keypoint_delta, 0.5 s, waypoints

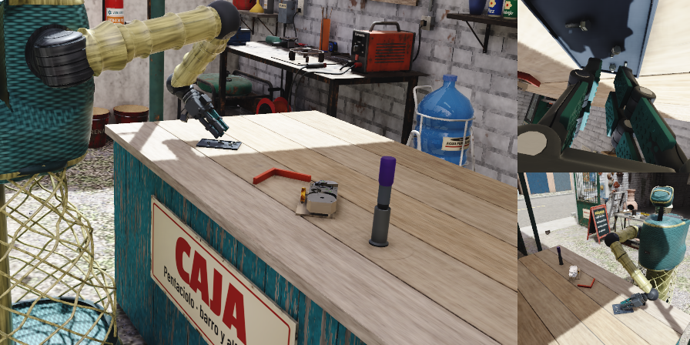R -107 591 2356, 70 61 -37, 47 0 88, 17. Base. Camera 643, 2 30 95, 100 -6 0

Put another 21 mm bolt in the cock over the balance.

R502517502499500499499500498 B500500500
